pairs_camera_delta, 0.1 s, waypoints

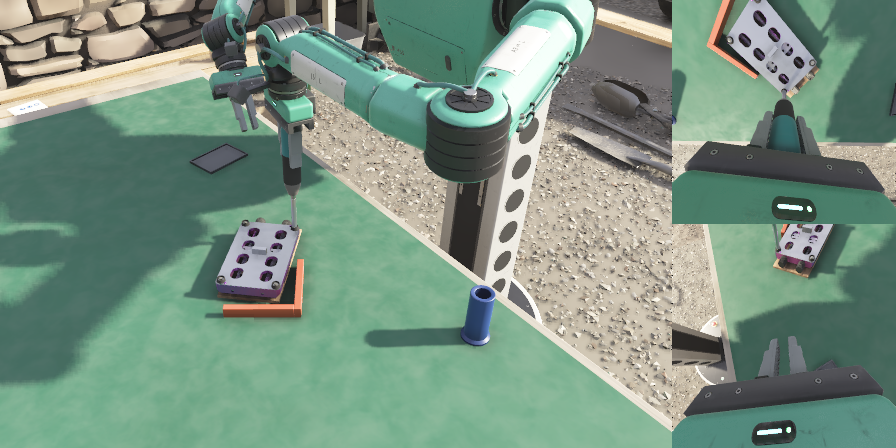R -191 -218 1385, 28 96 -1, -90 25 -35, 14. L -81 -123 1128, 1 80 60, -43 -54 72, 34. Base. Camera 1527, 0 -80 -59

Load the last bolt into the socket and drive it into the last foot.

R: position x=+1 y=+0 z=+0 | L: position x=+0 y=+2 z=+2 rotation rx=-0.2 ry=+0.0 rz=+0.0 grip=-9 | base forward=+0 left=+0 turn_left=+0.0
